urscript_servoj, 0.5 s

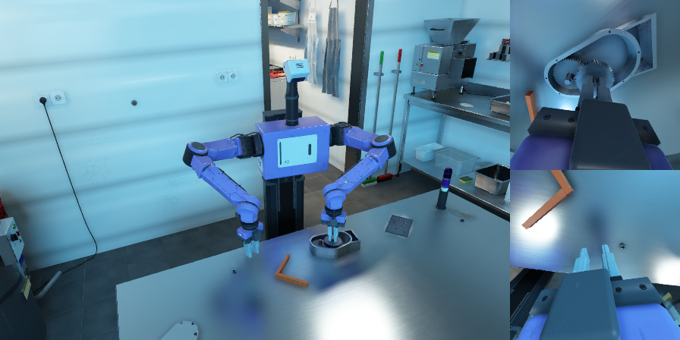R joints 117 58 46 102 -57 -80 29, 501 -319 87, 0 1 -100, 49 -87 -1, 26. L joints 97 18 69 91 -58 -87 -120, 492 29 73, 0 3 -100, 57 82 2, 11. Torso joints 705. Base. Camera 1581 -510 964, -88 18 -43, 22 97 -5
servoj([2.0408, 1.0094, 0.8020, 1.7754, -0.9937, -1.3884, 0.5077]) # right
rq_move(184) # right
servoj([1.6991, 0.3201, 1.2037, 1.5796, -1.0203, -1.5116, -2.0891]) # left
rq_move(225) # left
set_torso([0.705])
set_base([0.000, 0.000, 0.0000])

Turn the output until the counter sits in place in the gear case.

servoj([2.0411, 1.0103, 0.8014, 1.7772, -0.9955, -1.3878, 0.5088]) # right
servoj([1.6693, 0.3236, 1.2419, 1.5783, -1.0428, -1.5442, -2.2823]) # left
rq_move(255) # left
set_base([0.000, 0.000, 0.0001])
